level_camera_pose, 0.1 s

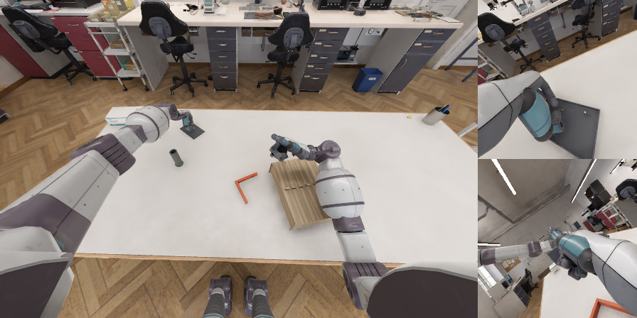R 120 499 350, -77 15 -62, -63 -31 71, 0, tips 86 116 98, 31 47 92, 7 37 76. L -323 748 812, 17 98 -1, 3 -2 -100, 2, tips 24 -43 133, 27 -75 136, 8 -55 93. Base. Camera 762, 0 81 59, 100 0 0
R530625337423515438437469571000t500500500i500500500m500500500 L419687453517598499503498400002t500500500i500500500m500500500 B500500500

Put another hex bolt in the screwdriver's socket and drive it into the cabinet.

R530625337423516438437469571000t497502501i500500495m501504497 L421688453517598498498498400001i501500500
